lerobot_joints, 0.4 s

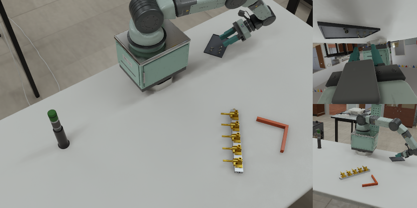R joints -71 82 15 59 -3 99 14, 52 386 64, -32 -80 -52, 93 -36 -1, 38. Camera 962 -648 1276, -50 35 -79, 57 82 0
{"j1.pos": -71.1, "j2.pos": 81.8, "j3.pos": 14.8, "j4.pos": 58.5, "j5.pos": -3.4, "j6.pos": 98.7, "j7.pos": 13.7, "grip.pos": 40}

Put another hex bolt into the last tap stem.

{"j1.pos": -71.6, "j2.pos": 82.3, "j3.pos": 14.9, "j4.pos": 59.5, "j5.pos": -2.0, "j6.pos": 94.0, "j7.pos": 16.4, "grip.pos": 40}
